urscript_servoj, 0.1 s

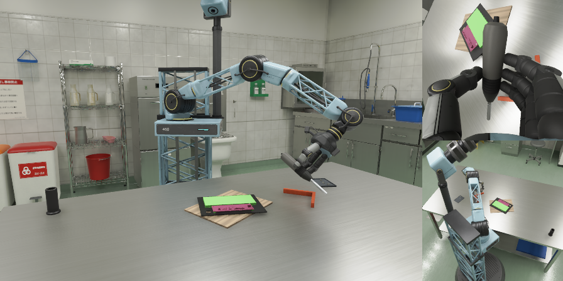R joints -58 66 9 58 -38 97 -75, 532 577 144, 20 -72 -67, -79 29 -54, 31, tips 0 -28 175, 30 26 177, 0 26 177, -30 25 177. Torso joints 505. Base. Camera 1651 323 444, -98 -9 -17, -9 100 0
servoj([-1.0055, 1.1558, 0.1542, 1.0093, -0.6584, 1.6905, -1.3065])
rq_move(204)
set_thumb([0.000, -0.028, 0.175])
set_index([0.030, 0.026, 0.177])
set_middle([0.000, 0.026, 0.177])
set_ring([-0.030, 0.025, 0.177])
set_torso([0.505])
set_base([0.000, 0.000, 0.0000])

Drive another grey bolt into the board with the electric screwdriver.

servoj([-1.0049, 1.2020, 0.1672, 0.8941, -0.5293, 1.7201, -1.1122])
rq_move(229)
set_thumb([0.000, 0.000, 0.164])
set_index([0.030, 0.012, 0.173])
set_middle([0.000, 0.011, 0.173])
set_ring([-0.030, 0.009, 0.172])
set_base([0.000, 0.000, -0.0002])
